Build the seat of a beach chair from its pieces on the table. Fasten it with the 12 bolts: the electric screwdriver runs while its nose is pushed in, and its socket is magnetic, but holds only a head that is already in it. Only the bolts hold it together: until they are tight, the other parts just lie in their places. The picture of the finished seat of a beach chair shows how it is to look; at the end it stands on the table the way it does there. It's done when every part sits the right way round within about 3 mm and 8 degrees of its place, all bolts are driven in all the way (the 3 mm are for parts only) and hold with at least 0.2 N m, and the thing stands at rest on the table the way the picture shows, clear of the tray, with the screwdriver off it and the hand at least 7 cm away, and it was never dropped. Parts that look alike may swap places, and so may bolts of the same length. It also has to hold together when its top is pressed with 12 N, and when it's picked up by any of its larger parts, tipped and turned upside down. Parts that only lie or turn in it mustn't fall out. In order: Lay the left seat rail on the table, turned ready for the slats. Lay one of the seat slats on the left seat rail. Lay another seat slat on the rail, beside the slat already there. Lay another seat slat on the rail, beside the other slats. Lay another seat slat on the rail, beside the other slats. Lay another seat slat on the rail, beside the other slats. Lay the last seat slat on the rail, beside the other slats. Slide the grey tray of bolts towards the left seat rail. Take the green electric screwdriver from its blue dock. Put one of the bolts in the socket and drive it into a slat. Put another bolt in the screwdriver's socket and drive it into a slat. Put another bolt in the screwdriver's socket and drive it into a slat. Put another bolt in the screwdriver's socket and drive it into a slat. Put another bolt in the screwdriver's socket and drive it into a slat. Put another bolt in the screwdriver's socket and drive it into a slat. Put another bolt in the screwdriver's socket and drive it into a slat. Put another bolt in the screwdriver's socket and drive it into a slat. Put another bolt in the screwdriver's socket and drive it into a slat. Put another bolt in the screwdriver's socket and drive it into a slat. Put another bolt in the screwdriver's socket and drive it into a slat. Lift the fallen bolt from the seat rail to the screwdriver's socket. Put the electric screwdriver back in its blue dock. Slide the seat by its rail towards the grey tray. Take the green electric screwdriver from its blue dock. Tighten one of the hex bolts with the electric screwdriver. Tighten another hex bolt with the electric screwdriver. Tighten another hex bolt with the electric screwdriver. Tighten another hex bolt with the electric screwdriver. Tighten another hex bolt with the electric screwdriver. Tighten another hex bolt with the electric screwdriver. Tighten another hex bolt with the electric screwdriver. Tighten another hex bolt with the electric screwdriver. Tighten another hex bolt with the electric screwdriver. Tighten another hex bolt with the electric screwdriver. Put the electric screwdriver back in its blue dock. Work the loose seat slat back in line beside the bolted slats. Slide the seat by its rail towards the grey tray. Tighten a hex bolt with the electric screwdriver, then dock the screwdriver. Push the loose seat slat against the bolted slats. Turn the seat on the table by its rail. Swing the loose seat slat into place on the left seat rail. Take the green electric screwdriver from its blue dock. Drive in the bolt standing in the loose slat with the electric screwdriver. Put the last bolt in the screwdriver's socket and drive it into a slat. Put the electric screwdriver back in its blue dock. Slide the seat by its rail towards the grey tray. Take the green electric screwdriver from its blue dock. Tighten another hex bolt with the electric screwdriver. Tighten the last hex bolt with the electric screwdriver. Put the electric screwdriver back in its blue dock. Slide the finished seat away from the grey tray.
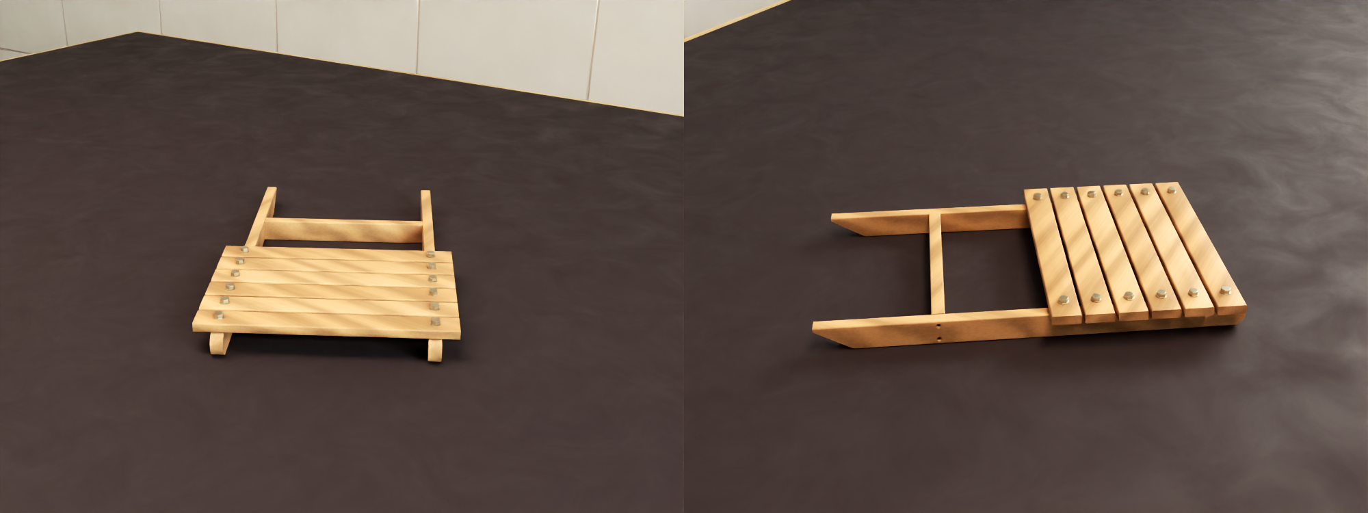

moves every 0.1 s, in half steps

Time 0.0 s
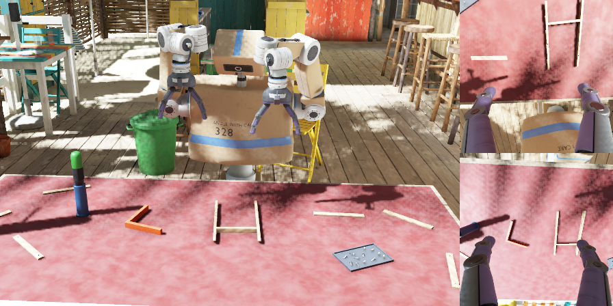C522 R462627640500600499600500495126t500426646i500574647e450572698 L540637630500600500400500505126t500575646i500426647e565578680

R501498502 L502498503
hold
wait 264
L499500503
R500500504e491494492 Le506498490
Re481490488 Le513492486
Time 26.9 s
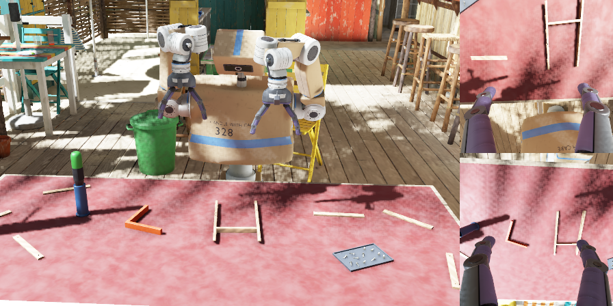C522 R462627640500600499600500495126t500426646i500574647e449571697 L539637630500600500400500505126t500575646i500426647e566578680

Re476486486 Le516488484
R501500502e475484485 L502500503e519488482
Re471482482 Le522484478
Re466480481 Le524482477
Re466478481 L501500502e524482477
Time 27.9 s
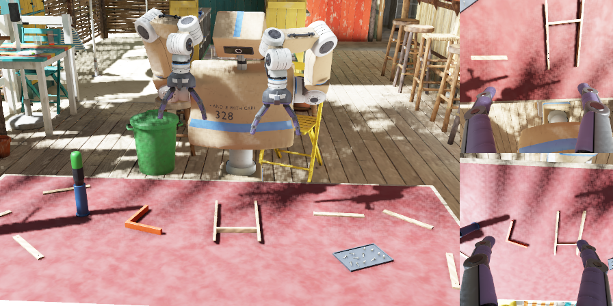C522 R462627640500600499600500495126t500426646i500574647e433560690 L540637630501600500400501505126t500575646i500426647e578567670

Re474474478 Le518478476
Re478474478 Le515478478
Re481474479 Le513476479
Re484474479 Le511476480
Re485474478 Le510478481
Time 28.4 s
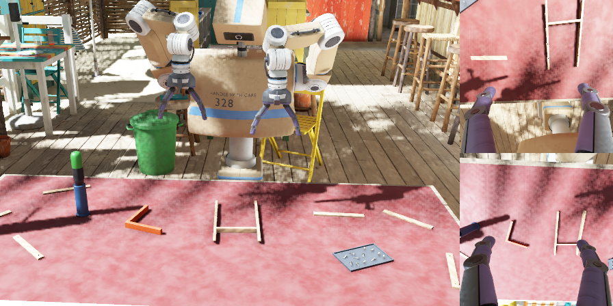C522 R462627640500600499600500495126t500426646i500574647e427553685 L539637630500600500400500505126t500575646i500426647e582561665

Re488476479 Le508478482
Re489478481 Le506480483
Re492478482 L502496503e504482484
Re494480485 Le503484485
Re495482484 Le502486487
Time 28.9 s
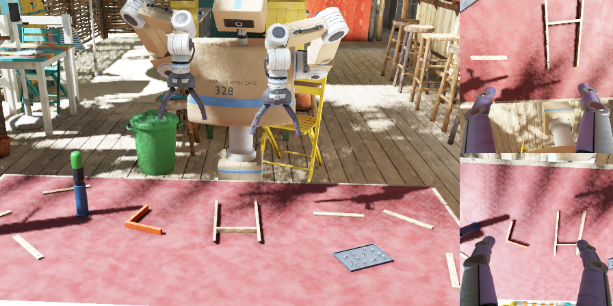C522 R462627640500600499600500495126t500426646i500574647e424546681 L539637630500600500400500505126t500575646i500426647e584555661

Re496484486
hold
R499494503e498488489 L501496502e498490492
hold
hold
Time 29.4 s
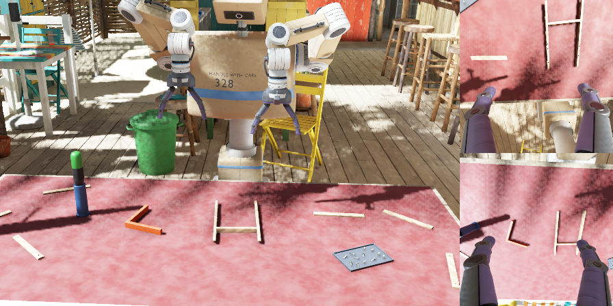C522 R462627640500600499600500495126t500426646i500574647e422542678 L539637630500600500400500505126t500575646i500426647e584552659

R502498503e502496492
hold
hold
hold
hold
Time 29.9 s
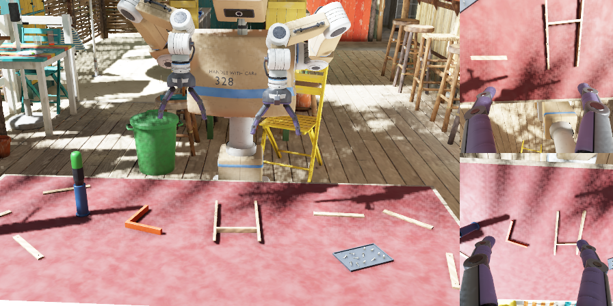C522 R462627640500600499600500495126t500426646i500574647e422542678 L540637630500600500400500505126t500575646i500426647e585551658

hold
hold
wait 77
B500503505
B498513518
B495525536
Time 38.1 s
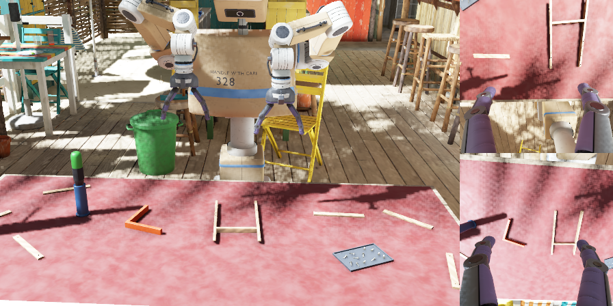C522 R467627639501600499600499498126t500426646i500574647e426542676 L545637631501600500400501502126t500575646i500426647e588551660

B493535551
B492542561
B491544563
B492540557
B494531544
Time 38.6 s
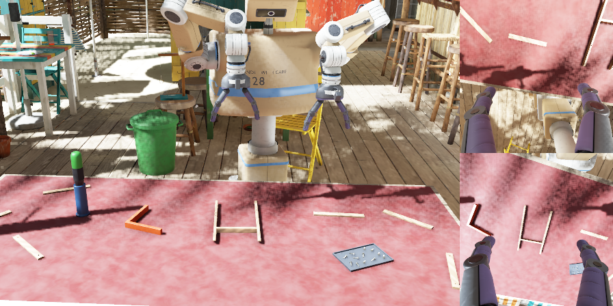C522 R509626636500600499598500519126t500426646i500574647e458542663 L587637644500600500402500481126t500575646i500426647e621551680

B497518526
hold
hold
hold
hold
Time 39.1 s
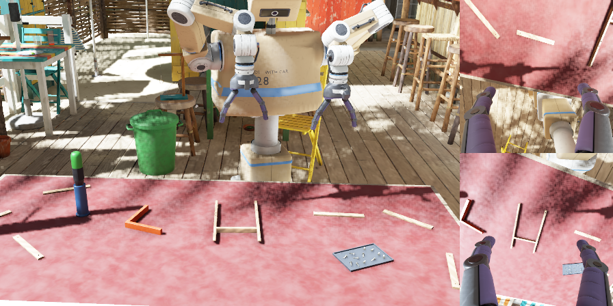C522 R513627636500600499598500522126t500426646i500574647e465542661 L591637646500600500402500479126t500575646i500426647e627551686

hold
hold
R499498503
hold
hold
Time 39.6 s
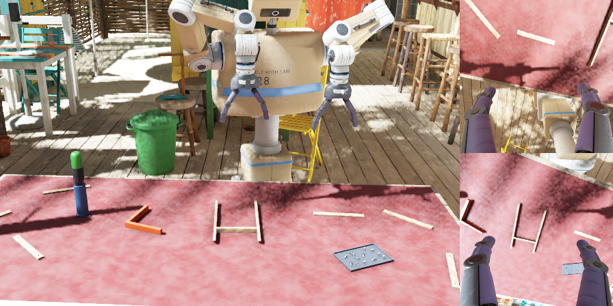C522 R514627636500600499598500522126t500426646i500574647e466542661 L591637646500600500402500479126t500575646i500426647e627551686

hold
hold
Rt500496498i500504498
Rt500487492i500514493
Rt500479486i500523487
Rt500477483i500524484
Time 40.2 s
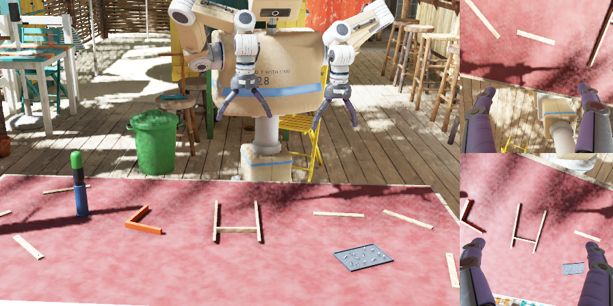C522 R514627636500600499598500522126t500410636i500590639e465542661 L591637646500600500402500479126t500575646i500426647e627551685

Rt500484487i500517487
Rt500493493
hold
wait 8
Rt500501501i500501500
R498512492i500501500 L509510508
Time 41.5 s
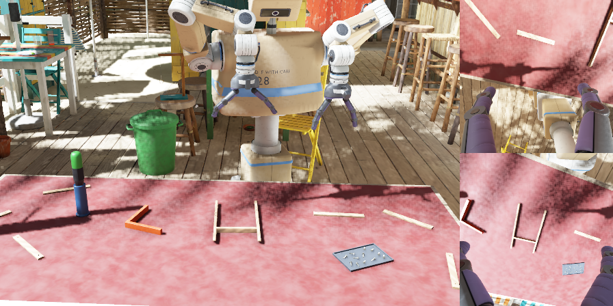C522 R514627636500600499598500522126t500399627i500602629e465542661 L591637646500600500402500479126t500575646i500426647e627551686

R496534477500502500500t500502501i500498501 L522528517
R495558459500506500500t500502502i500496503 L537550527
R496572445500510500500t500504503i500492505 L548566535
R494580439498512501500t500508506i500487509 L554574538
R492582438497512499500t500509506i500486509 L554578538
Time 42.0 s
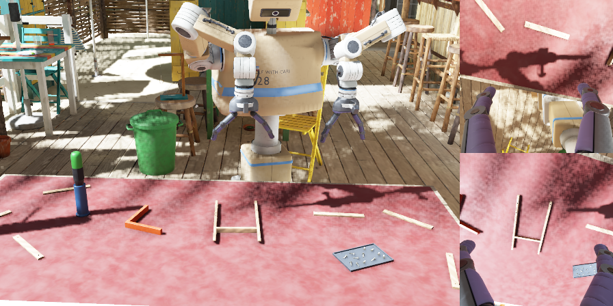C522 R512645623500600500599500515126t500406632i500592636e469552653 L602653653500600500402500479126t500575646i500426647e639558685

R490584439497512499500t500499499i500503497e517578458 L552576537
R491588441497512499500t500499501i500503497 L549576536
R492594447498514501500t500496497i500508494e523588464 L545566534
R492594454497512499500t500499500i500503498 L539552531
R493598465497512499500t500499499e522590478 L528538525
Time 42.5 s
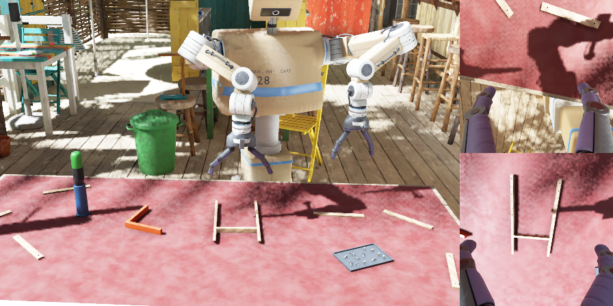C522 R510669608500600500600500504126t500405632i500595633e474572644 L614670661500600500402500478126t500575646i500426647e650569687

R497600474497510499500 L521528520
R499592487e522588490 L512514514
R501578495
R498562501
R497550502
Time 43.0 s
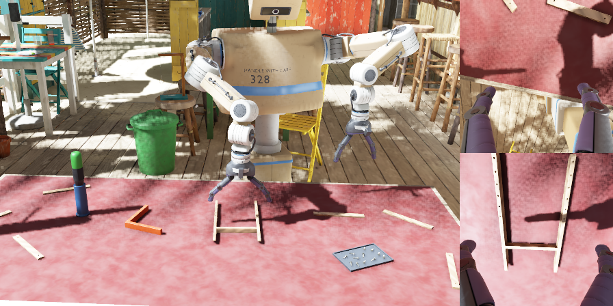C522 R510690605500600500600500500126t500405632i500596633e479592641 L616674663500600500402500479126t500575646i500426647e653572688

R497524502
hold
R499498503
hold
hold
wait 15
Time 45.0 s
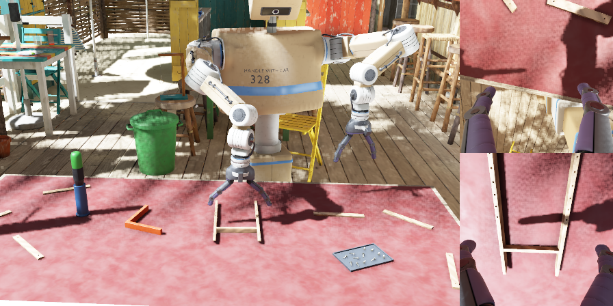C522 R510693605500600500600500500126t500405632i500596633e479594641 L616673663500600500402500479126t500575646i500426647e653572688

R495512503
R489532502
R488548503
R491554501
R493550500
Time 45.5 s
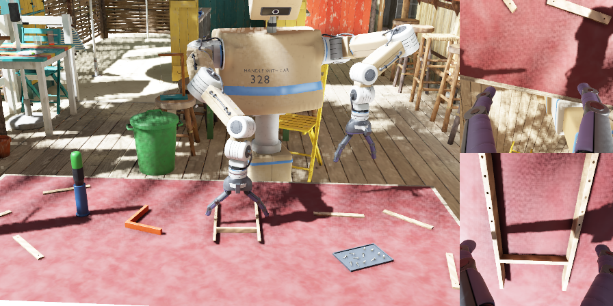C522 R508703605500600500600500500126t500405632i500596633e481601642 L616673663500600500402500479126t500575646i500426647e653572688

R496538500
R498522504
hold
hold
R498496501t500503502i500498501
Rt500505504i500490506
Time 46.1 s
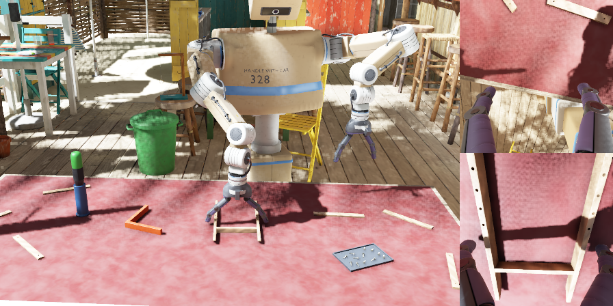C522 R508708604500600500600500500126t500405632i500595633e483606644 L616673663500600500402500479126t500575646i500426647e653572688

Rt500505504i500493504
Rt500504503i500496502
Rt500504503i500497502
Rt500499500i500499501
Rt500503502i500492504
Rt500509505i500483508
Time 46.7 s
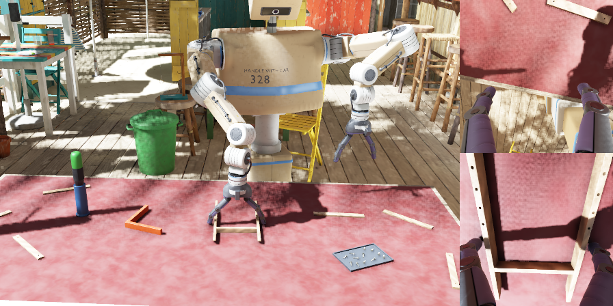C522 R508708604500600500600500500126t500411637i500587638e484606644 L616673663500600500402500479126t500575646i500426647e653572688

Rt500515507i500476509
Ri500481507
Rt500496498i500509496
Rt500495498i500511495
Rt500495498i500512495
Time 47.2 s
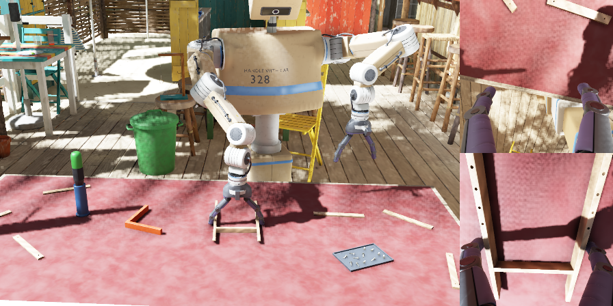C522 R508708604500600500600500500126t500414639i500585640e484606644 L616673663500600500402500479126t500575646i500426647e653572688

Rt500498499i500505497
Rt500505503i500497502
Rt500508505i500490506
Rt500506504i500487508
Rt500501500i500498501
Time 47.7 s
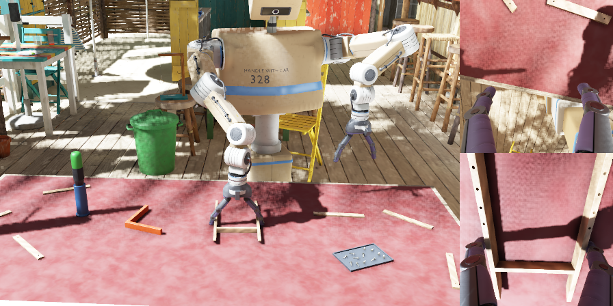C522 R508708604500600500600500500126t500417641i500582642e484606644 L616673663500600500402500479126t500575646i500426647e653572688

Rt500504501i500493502
Rt500511505i500485505
Rt500515506i500478507
hold
Rt500516506i500477507
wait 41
R499496505
R496486516500498500500
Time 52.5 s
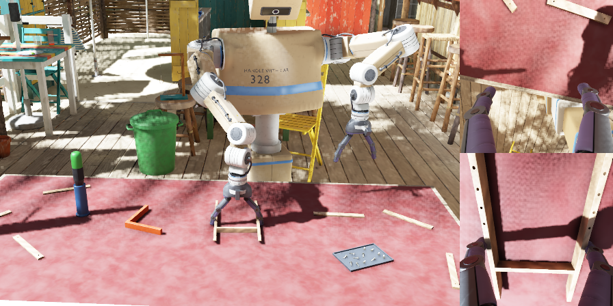C522 R508708605499600500600501501126t500419642i500580642e484606644 L616673663500600500402500479126t500575646i500426647e653572688

R494474529500496500500
R493472539500486500500
R490482547500472500500e460484495
R492492551502458499500
R492496551502450499500
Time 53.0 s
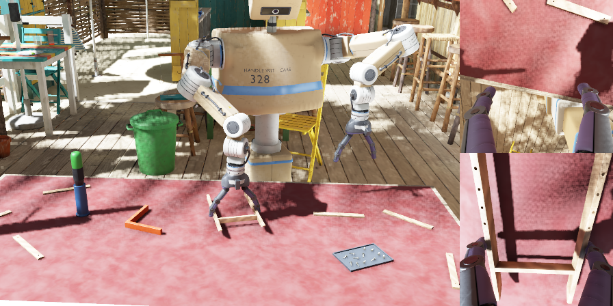C522 R506704615500600499597500525126t500419642i500580642e473600642 L616673663500600500402500479126t500575646i500426647e653572688

R492496546500448500500
R492496546500448500500 L499498503
R491496544502448499500
R493496543502448499500
R494498541501448502500e487504501
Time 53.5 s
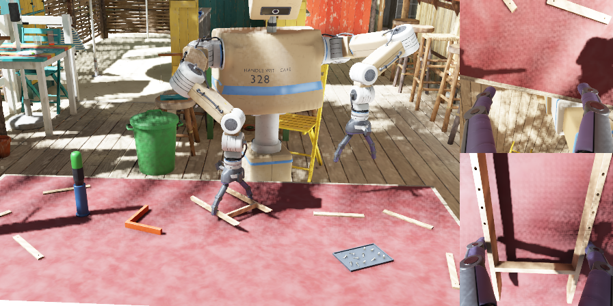C522 R504703626500600499575500566126t500419642i500580642e467596642 L616673663500600500402500479126t500575646i500426647e653572688

R495498540501448502500e483514503
R494498541500446500500
R495496540500448500500
R494498545500446500500
R493498548503448501500e488508503
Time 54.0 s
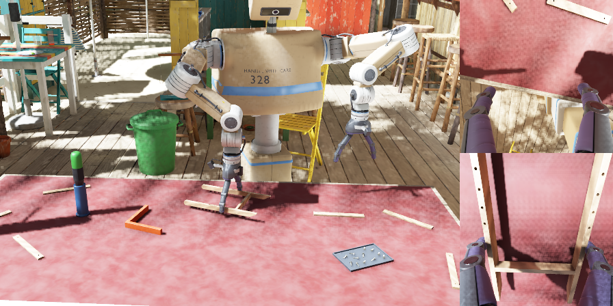C522 R503703637500600499535501594126t500419642i500580642e463597642 L616673663500600500402500479126t500575646i500426647e653572688

R492498551502450499500
R493498555500454500500
R493500552500468500500
R492506546501482502500
R496514533
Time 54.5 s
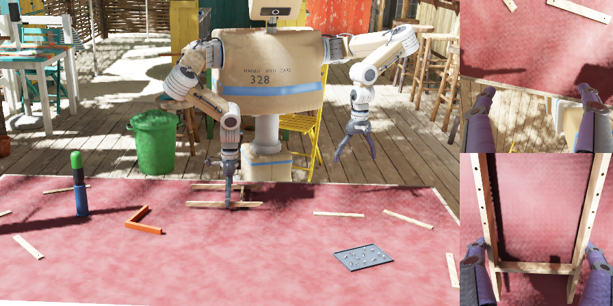C522 R501705649500600500505500600126t500420642i500580642e461599643 L616673663500600500402500479126t500575646i500426647e653572688

R498518517500498500500
R498512508
hold
R499498503
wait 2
Rt500508504i500488505
Rt500501500i500499500
Rt500498499i500502499
Rt500496497i500504497
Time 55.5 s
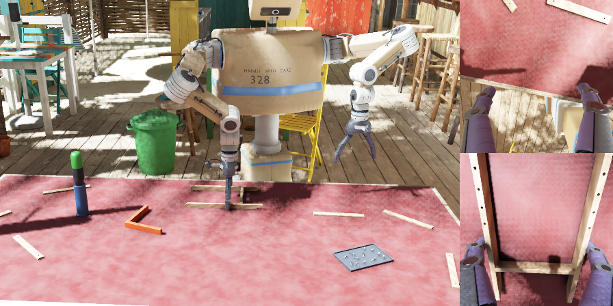C522 R501707650500600500505500600126t500418641i500582641e461602643 L616673663500600500402500479126t500575646i500426647e653572688

Rt500491493i500508494
Rt500491493i500509493
Rt500494496i500506496
Rt500498499
R499490503
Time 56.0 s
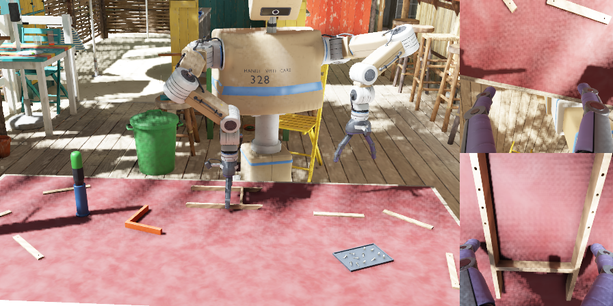C522 R501707650500600500505500600126t500408635i500590635e461602643 L616674663500600500402500479126t500575646i500426647e653572688

R500474500
R500454500
R500438500
R501436502
R501442502
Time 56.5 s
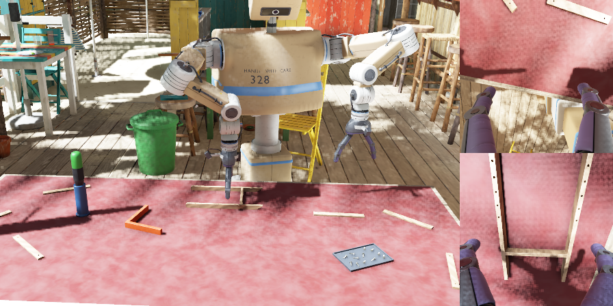C522 R502696650500600499505501600126t500409635i500590635e459594642 L616673663500600500402500479126t500575646i500426647e653572688

R501454502
R499466503
R499476503
hold
hold
